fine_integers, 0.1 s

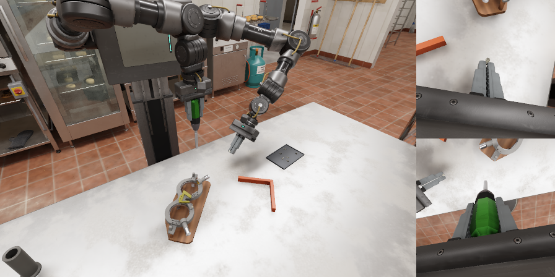R 393 78 264, 0 0 -100, 18 -98 0, 33. L 404 226 67, 23 -65 -73, -93 -36 3, 2. Base. Camera 1018 -119 642, -75 29 -59, 38 93 -2
39338,7849,26432,31250,2826,8,3272,40412,22600,6704,21250,-14466,8203,186,0,0,0

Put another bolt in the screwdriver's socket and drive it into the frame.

39347,7833,26495,31250,2825,6,122,39619,17375,7315,19734,-13638,9959,17,-11,3,1
